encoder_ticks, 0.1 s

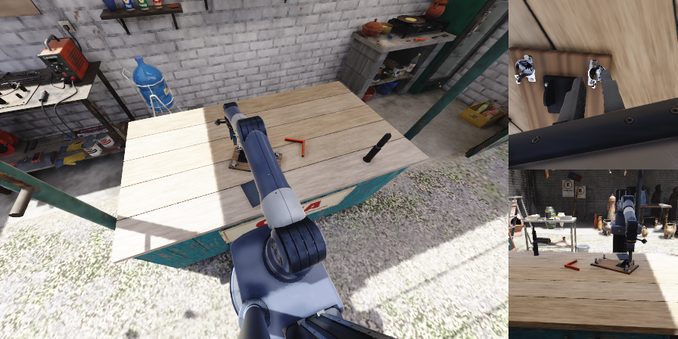R joints -1 86 21 0 73 99, 735 18 851, 0 0 -100, 99 -14 0, 22. Torso joints 590. Base. Camera 10 131 1604, 54 -18 -82, -31 -95 0
2031,3023,2290,2049,2875,3178,22,590,0,0,2048

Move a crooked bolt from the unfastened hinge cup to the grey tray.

2031,3047,2271,2049,2870,3148,22,590,0,0,2048
